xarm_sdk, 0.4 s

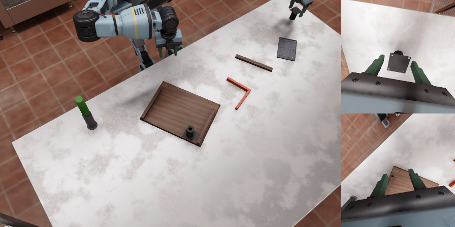R 447 -194 941, -1 0 -100, 43 90 0, 56. L 523 638 815, 0 0 -100, 99 -11 0, 72. Base. Camera 1158 -704 1961, -39 29 -88, 59 81 1
right.set_servo_cartesian([447.3, -194.4, 940.6, -179.8, -0.5, 154.4])
right.set_gripper_position(434)
left.set_servo_cartesian([523.0, 637.9, 815.3, 179.8, 0.0, 83.8])
left.set_gripper_position(558)
base.move(0.0, 0.0, 0.0)

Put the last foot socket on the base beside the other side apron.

right.set_servo_cartesian([447.4, -194.4, 940.5, -180.0, -0.6, 154.5])
left.set_servo_cartesian([523.8, 638.1, 815.0, 179.9, 0.3, 83.8])
left.set_gripper_position(304)
base.move(0.1, -0.1, 0.0)
